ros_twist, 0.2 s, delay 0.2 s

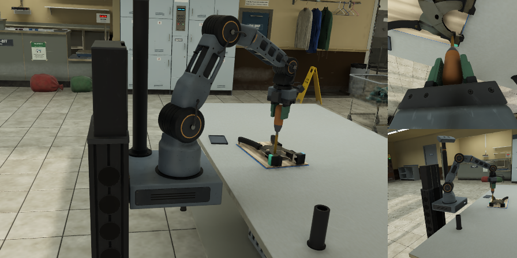R 475 184 207, 0 0 -100, 54 -84 0, 34. Base. Camera -151 -1150 567, 20 93 -29, 98 -20 5

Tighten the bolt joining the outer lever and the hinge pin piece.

twist: {linear: {x: 0.001, y: 0.001, z: -0.003}, angular: {x: 0.00, y: 0.00, z: 0.00}}
gripper: {position: 0.024}
cmd_vel: {linear: {x: 0.000, y: 0.000}, angular: {z: 0.00}}
